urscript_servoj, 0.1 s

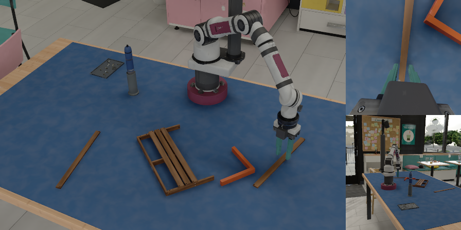R joints -57 54 79 -15 55 57, 261 409 27, 0 0 -100, -25 -97 0, 27. Camera 1446 665 1130, -68 -40 -61, -46 88 -6
servoj([-1.0020, 0.9506, 1.3739, -0.2567, 0.9578, 0.9963])
rq_move(168)

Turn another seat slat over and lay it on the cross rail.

servoj([-1.0027, 0.9562, 1.3796, -0.2544, 0.9351, 1.0065])
